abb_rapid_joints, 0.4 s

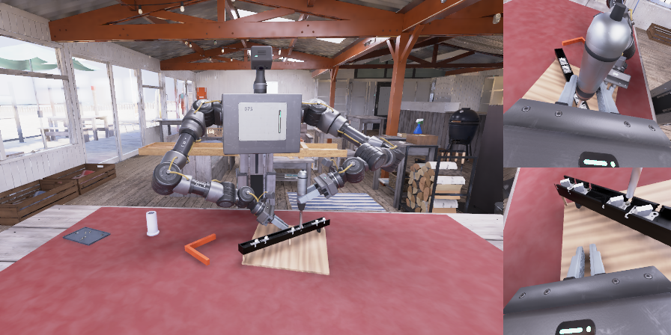R joints 52 25 -110 114 1 -32 -126, 349 62 21, 21 78 -58, 97 -26 0, 11. L joints 47 45 -53 113 -56 14 -129, 441 97 182, -7 -88 -48, -100 8 0, 35. Torso joints 742. Base. Camera 1359 -188 527, -96 11 -24, 11 99 0
T_ROB_R: MoveAbsJ [52.4,24.9,-110.4,113.9,0.8,-32.3,-126.2], vmax, fine, tool0;
T_ROB_R: g_MoveTo 11.4;
T_ROB_L: MoveAbsJ [47.2,45.3,-53.5,112.5,-55.7,14.0,-129.1], vmax, fine, tool0;
T_ROB_L: g_MoveTo 35.4;
Set_torso [741.9];
Set_base [0.0,0.0,0.0];

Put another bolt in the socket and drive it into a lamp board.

T_ROB_R: MoveAbsJ [57.1,32.1,-108.9,123.5,-5.8,-34.8,-110.7], vmax, fine, tool0;
T_ROB_L: MoveAbsJ [47.2,45.3,-53.4,112.6,-55.7,14.1,-129.0], vmax, fine, tool0;
T_ROB_L: g_MoveTo 0.5;
Set_base [0.1,0.1,0.0];
